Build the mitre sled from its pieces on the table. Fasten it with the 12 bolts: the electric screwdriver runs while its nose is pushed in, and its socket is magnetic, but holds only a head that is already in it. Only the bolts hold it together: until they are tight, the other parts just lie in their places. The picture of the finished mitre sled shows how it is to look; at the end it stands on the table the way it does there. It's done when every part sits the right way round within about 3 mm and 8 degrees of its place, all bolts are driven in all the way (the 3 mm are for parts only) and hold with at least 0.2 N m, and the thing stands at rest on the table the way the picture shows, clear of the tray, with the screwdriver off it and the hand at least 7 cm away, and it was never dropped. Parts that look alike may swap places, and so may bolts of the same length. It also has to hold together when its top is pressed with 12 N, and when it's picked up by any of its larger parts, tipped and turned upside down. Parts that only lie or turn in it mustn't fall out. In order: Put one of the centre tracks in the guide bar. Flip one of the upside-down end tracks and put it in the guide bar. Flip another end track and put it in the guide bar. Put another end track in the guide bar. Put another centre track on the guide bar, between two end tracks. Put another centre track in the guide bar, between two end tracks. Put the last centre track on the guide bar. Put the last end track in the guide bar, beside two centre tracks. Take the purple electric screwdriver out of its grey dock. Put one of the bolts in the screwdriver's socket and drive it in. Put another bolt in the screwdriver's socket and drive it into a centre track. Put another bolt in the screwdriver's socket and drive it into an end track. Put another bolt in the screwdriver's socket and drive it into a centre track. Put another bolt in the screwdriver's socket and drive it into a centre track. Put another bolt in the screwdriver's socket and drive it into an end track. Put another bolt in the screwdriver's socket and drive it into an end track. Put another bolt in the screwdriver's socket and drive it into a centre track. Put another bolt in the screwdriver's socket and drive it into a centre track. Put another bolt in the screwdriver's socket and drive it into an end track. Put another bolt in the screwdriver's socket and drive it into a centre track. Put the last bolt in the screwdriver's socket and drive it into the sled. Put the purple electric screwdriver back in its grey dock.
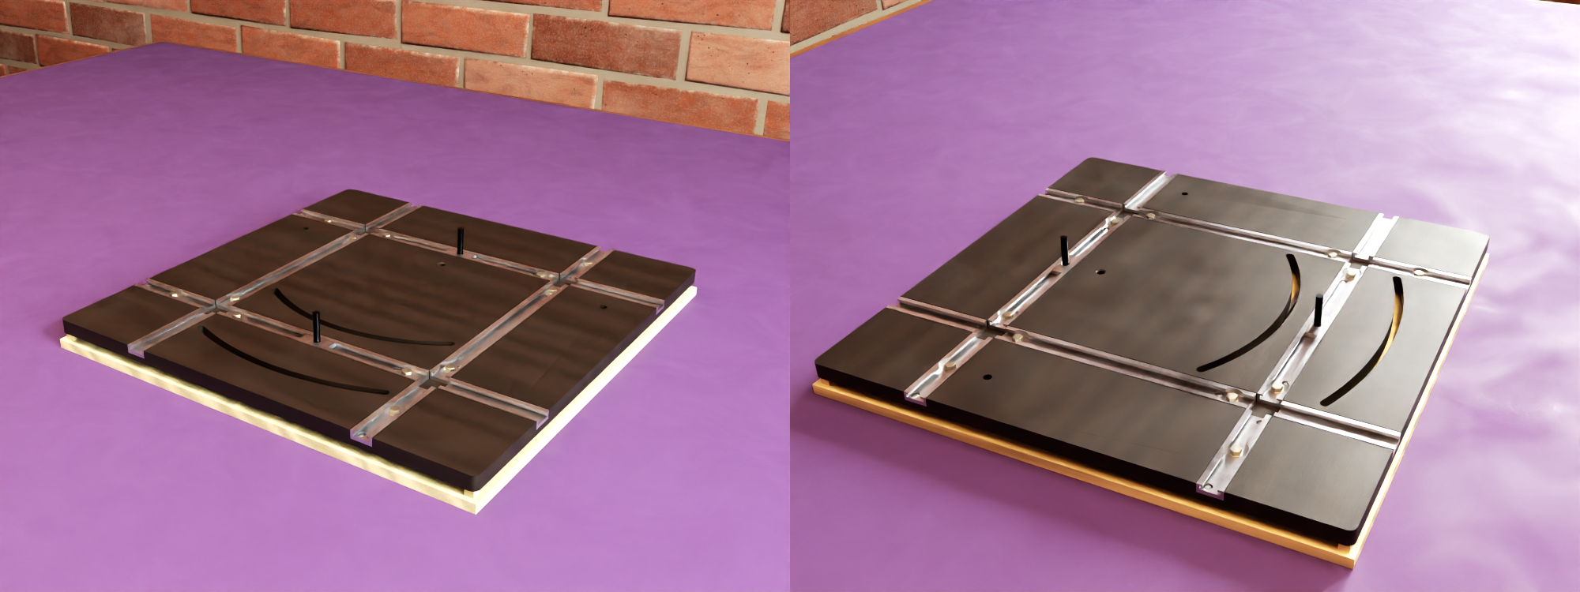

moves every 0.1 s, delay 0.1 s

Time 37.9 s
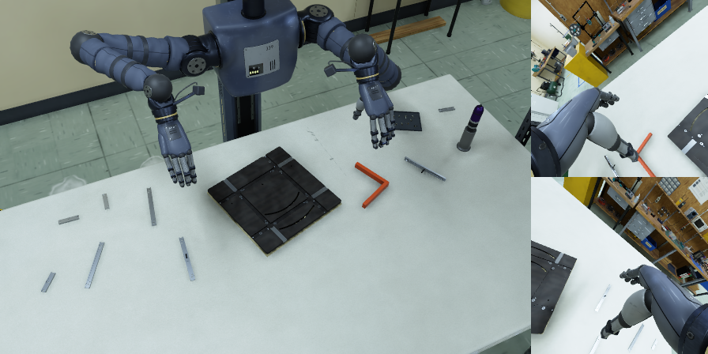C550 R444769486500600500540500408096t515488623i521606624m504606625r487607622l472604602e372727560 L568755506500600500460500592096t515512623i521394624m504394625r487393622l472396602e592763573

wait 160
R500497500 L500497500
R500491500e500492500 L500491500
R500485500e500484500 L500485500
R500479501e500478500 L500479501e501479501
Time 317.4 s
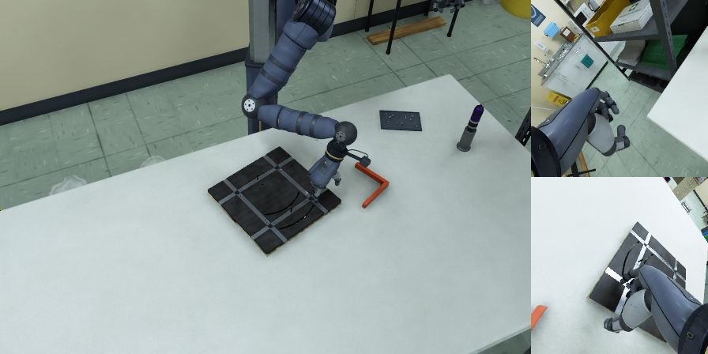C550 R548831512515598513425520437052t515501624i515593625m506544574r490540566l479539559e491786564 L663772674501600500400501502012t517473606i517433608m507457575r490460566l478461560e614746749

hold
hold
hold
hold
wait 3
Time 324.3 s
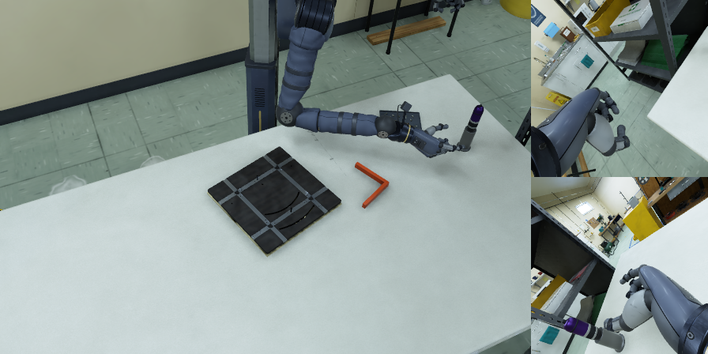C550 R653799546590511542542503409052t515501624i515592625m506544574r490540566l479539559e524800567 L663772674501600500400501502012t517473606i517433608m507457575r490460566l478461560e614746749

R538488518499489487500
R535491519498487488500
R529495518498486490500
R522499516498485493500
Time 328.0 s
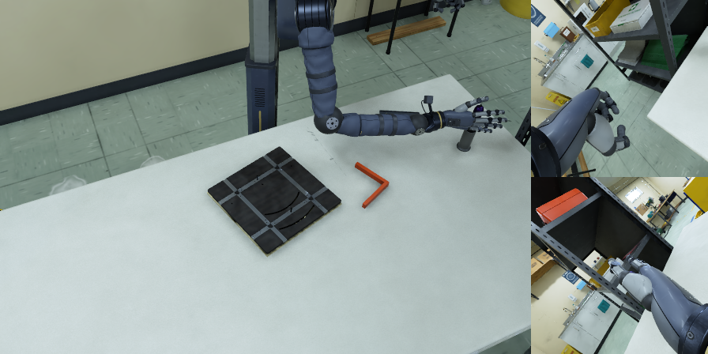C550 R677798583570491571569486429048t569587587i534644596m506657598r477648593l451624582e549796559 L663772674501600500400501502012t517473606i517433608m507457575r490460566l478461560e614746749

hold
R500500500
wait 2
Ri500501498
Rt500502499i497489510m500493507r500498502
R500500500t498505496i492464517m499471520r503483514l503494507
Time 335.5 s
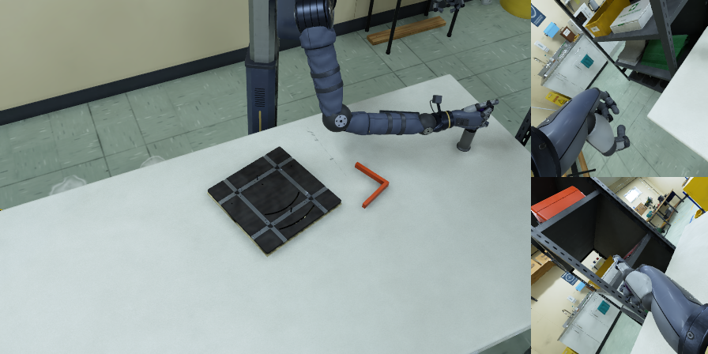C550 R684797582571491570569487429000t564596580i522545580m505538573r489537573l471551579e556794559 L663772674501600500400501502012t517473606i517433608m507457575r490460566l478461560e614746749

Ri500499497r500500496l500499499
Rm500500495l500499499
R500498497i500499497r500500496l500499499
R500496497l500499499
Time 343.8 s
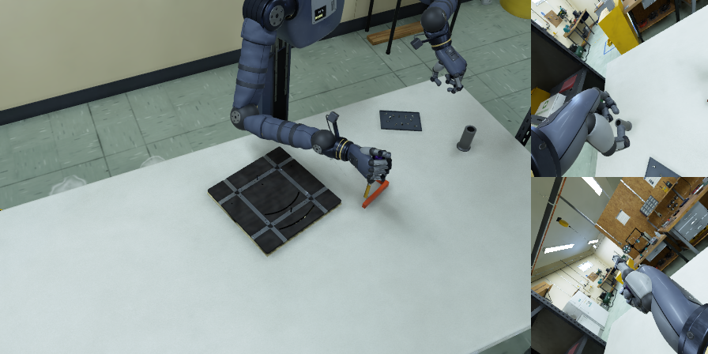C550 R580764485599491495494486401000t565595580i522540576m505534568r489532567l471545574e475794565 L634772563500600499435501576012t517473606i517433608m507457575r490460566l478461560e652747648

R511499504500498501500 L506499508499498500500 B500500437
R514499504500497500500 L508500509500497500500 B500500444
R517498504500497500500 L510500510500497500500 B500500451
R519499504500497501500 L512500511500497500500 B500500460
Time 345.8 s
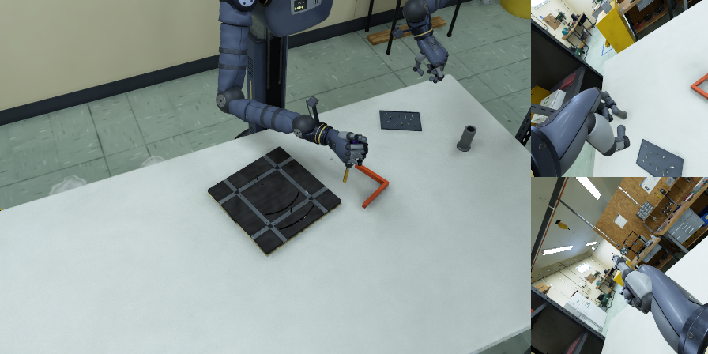C550 R586763508600491504503485401000t565595580i522540576m505534568r489532567l471545574e478791575 L633772590500600499428501570012t517473606i517433608m507457575r490460566l478461560e650745681

R491502494501501501500 L495500492501501500500 B500500530
R471502484501505501500 L485499477501505499500
R461500482500507500500i500499496 L481499472501507499500e497500472
R466499486500506500500 L484499476500506500500
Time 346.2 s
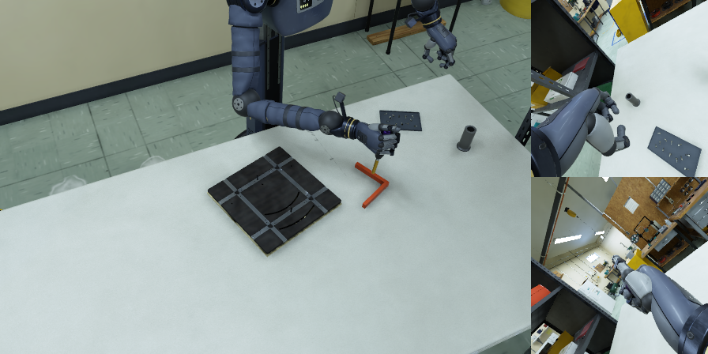C550 R593764510599491508507486401000t565595580i522540575m505534568r489532566l471545574e479792575 L636772595500600499426501567012t517473606i517433608m507457575r490460566l478461560e648746682

R481498493 L491499487
R494499499500501501500 L497501496500501500500
R499499500
hold
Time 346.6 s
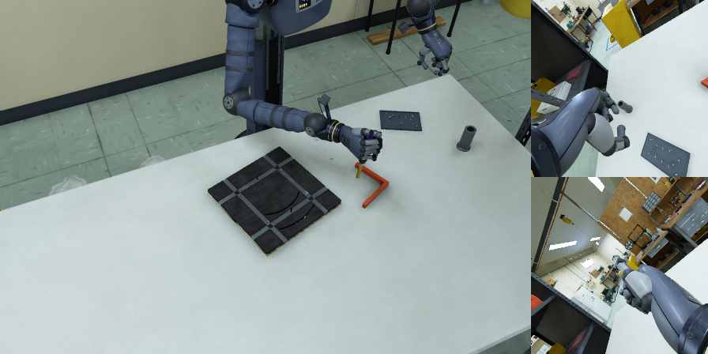C550 R585763507600491503502487401000t566595580i522539575m505534567r489532566l471545574e475792576 L632772589500600499429501570012t517473606i517433608m507457575r490460566l478461560e648746678

hold
hold
hold
hold
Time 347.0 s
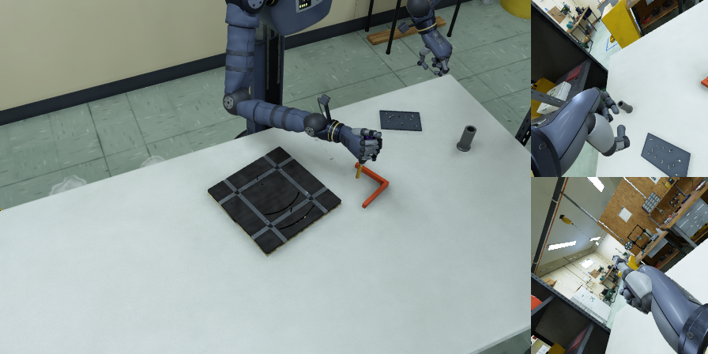C550 R585764507600491503502487401000t566595580i522539575m505534567r489532566l471545574e475792576 L632772589500600499429501570012t517473606i517433608m507457575r490460566l478461560e648746678

hold
hold
hold
hold
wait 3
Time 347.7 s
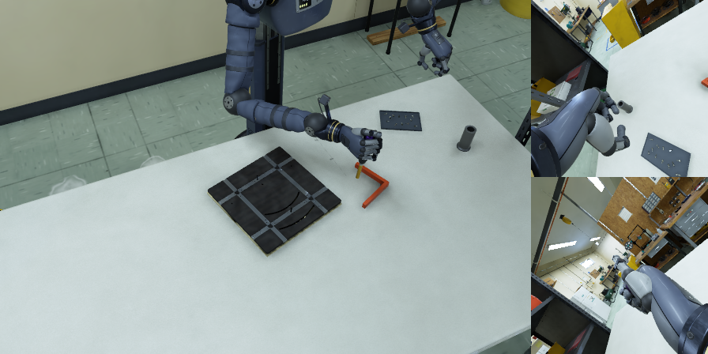C550 R585763507600491503502486401000t566595580i522539575m505534567r489532566l471545574e475792576 L632772589500600499429501570012t517473606i517433608m507457575r490460566l478461560e648746678

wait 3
R500499501 Lt500496500i500504500
R499499504501498502500 L499503504498502500500t500495500i500505500
R498498509502496504500 L498507508495503501500i500505500
R495497518503493507500 L497512515490506501500i500505500
R494496527505490510500 L496516521487509502500i500504500
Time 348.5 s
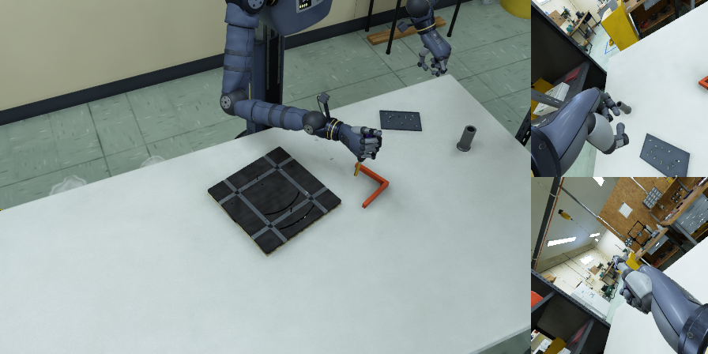C550 R584763511600496509509490401000t566595580i522539575m505534567r489532566l471545574e470790574 L632775592499600492432506573005t517468606i518439608m507457575r490460566l478461560e648748686

R492497534506488510500 L495519524485510502500t500499500
R491499537506486509500 L495520524484510501500t500498500
R490500538506484508500r500501496 L495521523484511500500t500500499i500502499m499500499l500500499
R490500538506483506500 L496521521485512500500t501497498i501505497m500500498r500500498l500500498
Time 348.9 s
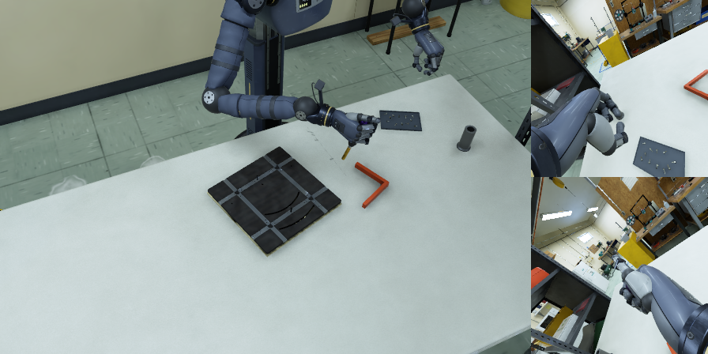C550 R580763527596507529529501404000t566595580i522539575m505534567r489532566l471545574e455780567 L630784601495595470444523580002t517466606i518442608m507457574r490460566l478461560e645748712

R490500541505483503500 L497520519485512499500t501494497i501507496m500500497r500500497l501500497
R491500543503483500500 L498519517485511499500m500500497r500500497
R493499538502485497500 L499516514488510498500t500501502i499496502m500500502r500500502l500500502
R494499530501488496500 L500514510490509498500m500500502r500500502l500500502
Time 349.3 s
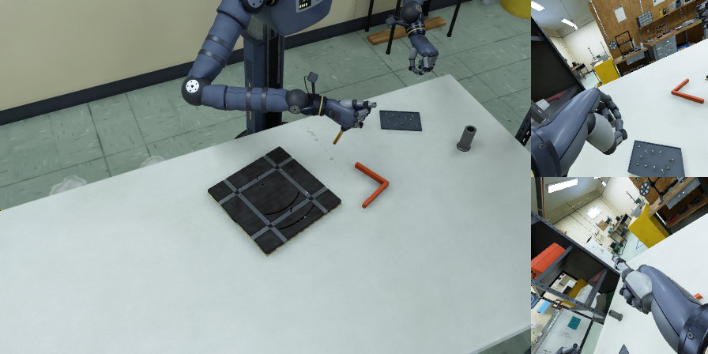C550 R576763546586505551551506414000t566595580i522539575m505534567r489532566l471545574e444762557 L628792608491588452459540582000t518462604i519447605m506457571r490460564l479461558e640744728

R494500525500489496500e497453476 L501512507491508498500
R494505528499488494500 L501514506490510496500m500499501
R496512535497487491500 L501516506489512494500
R498521535496487490500 L502518505490513493500
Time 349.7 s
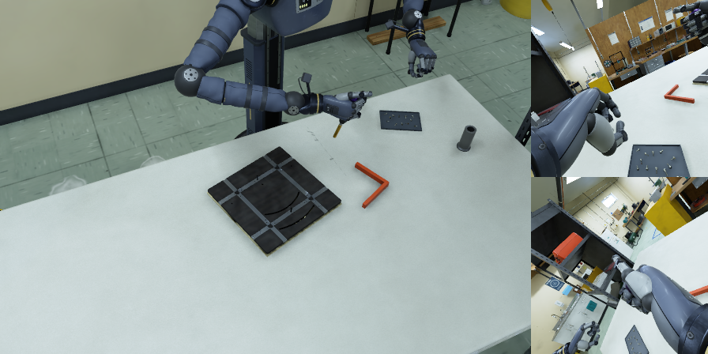C550 R573766559576498565565500424000t566595580i521539575m505533567r489532566l471545574e445749551 L629797610488580441474554580001t518465606i518442608m507456574r490460566l479461559e634750734

R499529532496488491500 L505519503492513492500
R500525523497491493500 L507517499494514490500e482531498
R501517514498495496500 L507515495496514489500
R500507507498497498500 L507513490499514489500
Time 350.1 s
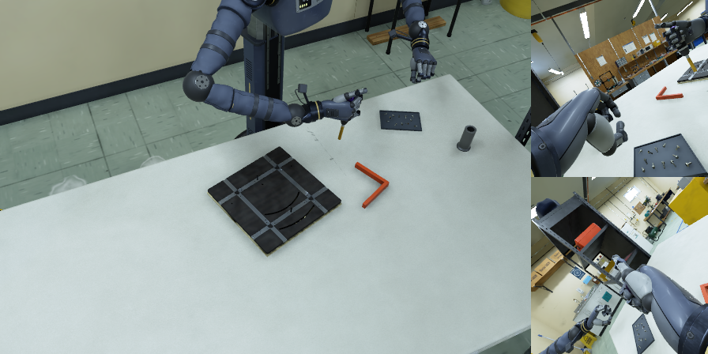C550 R573776570567492574573489433000t566595580i521539575m505533567r489532566l471545574e450755550 L631805610487576437499564577001t518465606i518441608m507456574r490460566l479461559e627762733

R500502503 L507511487502514489500
L508510485506513488500
L508510484509512489500
L508508484510511490500
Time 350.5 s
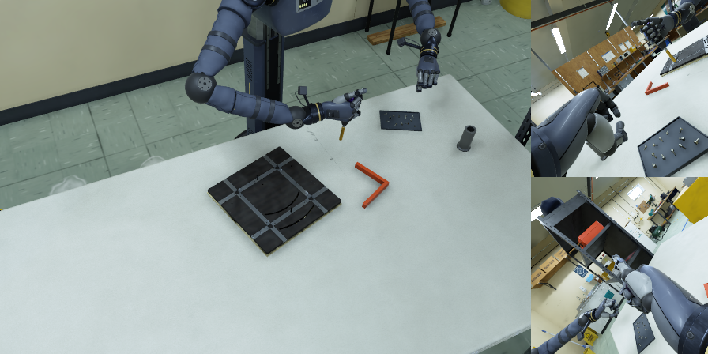C550 R573776570566492575574488434000t566595580i521539575m505533567r489532566l471545574e451755550 L635810604488583446525556579001t518465606i518441608m507456574r490460566l479461559e635761722

L507508484512510491500
L506507484513510491500
L506507485514509492500
L505508486515509493500
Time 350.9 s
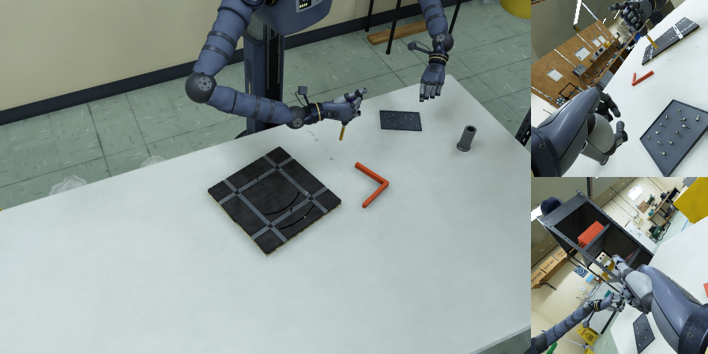C550 R573776570566493575574488434000t566595580i521539575m505533567r489532566l471545574e451755550 L638814597493593464543536583001t518465606i518441608m507456574r490460566l479461559e642756708

L504508486515509494500
L502508486516508495500
L502509487516507495500
L501510489514506495500
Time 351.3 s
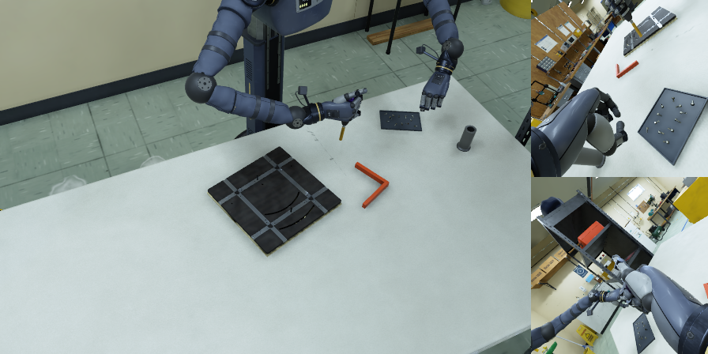C550 R573776570566493575574488434000t566595580i521539575m505533567r489531566l471545574e451755550 L639818592497599487555512583001t518465606i518441608m507456574r490460566l479461559e646754692

L500511492512506496500
L500510496508504498500
L500507499
L500504500501500500500
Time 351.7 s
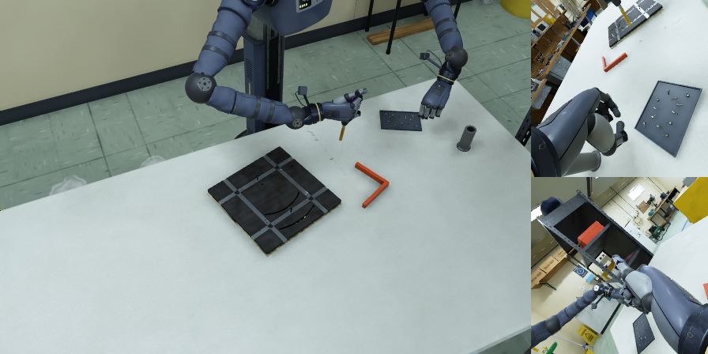C550 R573776570566492575574488434000t566595580i521539575m505533567r489531566l471545574e451755550 L640823590500600500560500580001t518465606i518441608m507456574r490460566l479461559e645755683

hold
hold
hold
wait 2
Re503493495
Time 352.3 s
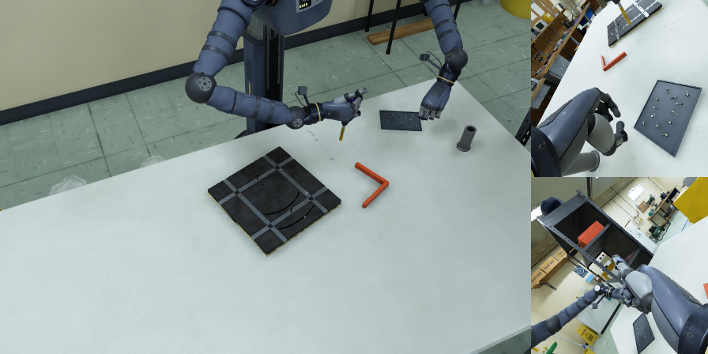C550 R573776570566492575574488434000t566595580i521539575m505533567r489531566l471545574e451755550 L640823590500600500560500580001t518465606i518441608m507456574r490460566l479461559e645755683

Re506487491
Re507485490
Re508485491
Re509485491
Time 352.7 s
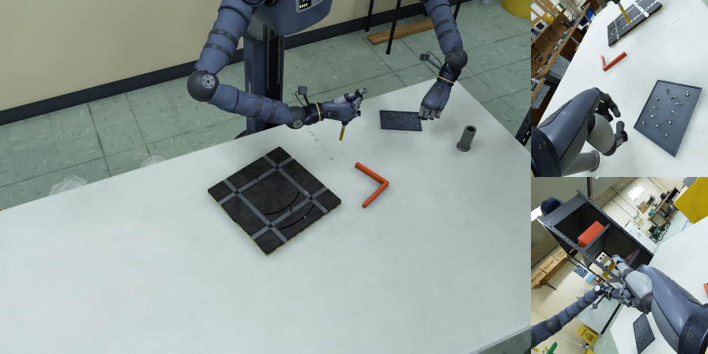C550 R573776570566492575574488434000t566595580i521539575m505533567r489531566l471545574e454749546 L640823590500600500560500580001t518465606i518441608m507456574r490460566l479461559e645755683

Re510485491
Re511485491
Re511485492
hold
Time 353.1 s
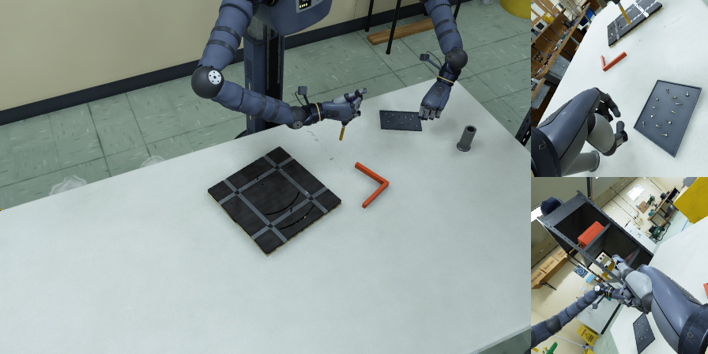C550 R573776570566492575574488434000t566595580i521539575m505533567r489531566l471545574e458743542 L640823590500600500560500580001t518465606i518441608m507456574r490460566l479461559e645755683

hold
hold
hold
hold
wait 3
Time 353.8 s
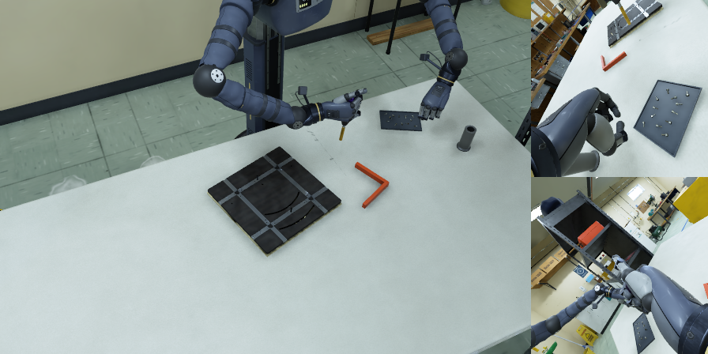C550 R573776570566492575574488434000t566595580i521539575m505533567r489531566l471545574e459742542 L640823590500600500560500580001t518465606i518441608m507456574r490460566l479461559e645755683

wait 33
R500499500500501500500
R505499500502501500500 L501499500499502498500
R512500499504502500500 L502498500497504496500
R521501498509504500500e518511498 L503497500494507494500
R529501498513506500500 L504497501492509493500
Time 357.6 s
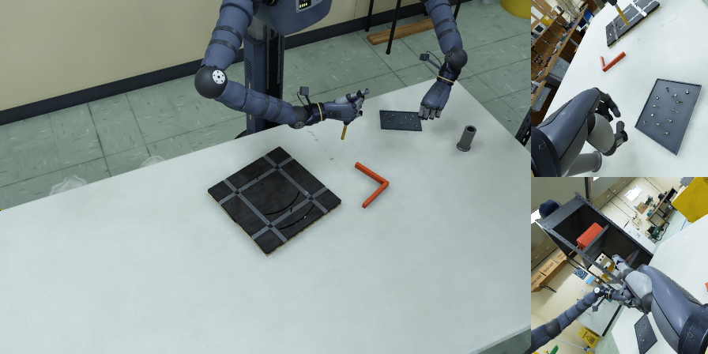C550 R577776570568488573572491432000t566595580i521539575m505533567r489531566l471545574e463745542 L640822590504600497563500577001t518465606i518441608m507456574r490460566l479461559e645754684

R536502499515507500500 L504497501492510492500
R540504501516507500500 L504497501491511491500
R544505503516508501500r499500496e536526506 L505498501490512491500
R547507506515509502500 L505498501490512492500
